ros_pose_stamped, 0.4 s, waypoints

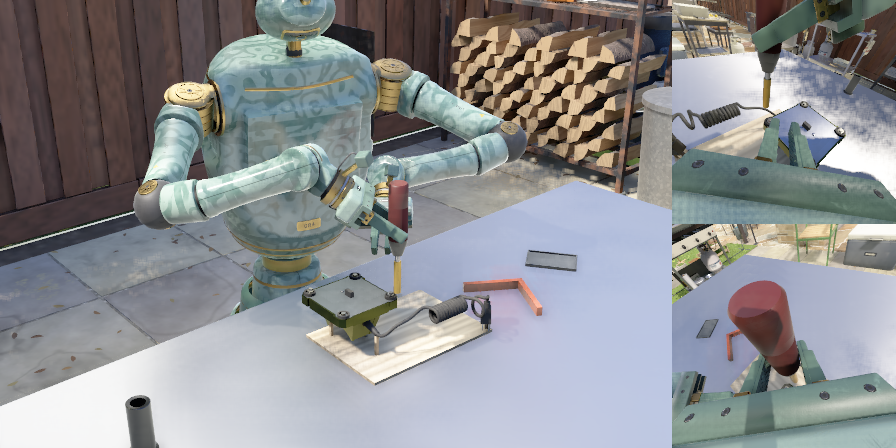R 596 -2 1008, 42 71 -56, 86 -51 0, 36. L 493 13 929, 79 -49 -36, -55 -83 -7, 15. Base. Camera 1804 -674 1623, -84 38 -40, 42 91 -2
right_pose: {position: {x: 0.5959, y: -0.0021, z: 1.0079}, orientation: {x: -0.768, y: -0.439, z: -0.405, w: 0.233}}
right_gripper: {position: 0.0364}
left_pose: {position: {x: 0.4932, y: 0.0133, z: 0.9286}, orientation: {x: 0.785, y: -0.254, z: 0.548, w: 0.136}}
left_gripper: {position: 0.0146}
base: {forward: 0.0000, left: 0.0000, turn_left: 0.000}

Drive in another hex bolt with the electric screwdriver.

right_pose: {position: {x: 0.5933, y: -0.0014, z: 1.0057}, orientation: {x: -0.767, y: -0.438, z: -0.407, w: 0.232}}
right_gripper: {position: 0.0000}
left_pose: {position: {x: 0.4930, y: 0.0132, z: 0.9286}, orientation: {x: 0.785, y: -0.257, z: 0.548, w: 0.133}}
base: {forward: 0.0004, left: -0.0005, turn_left: 0.000}
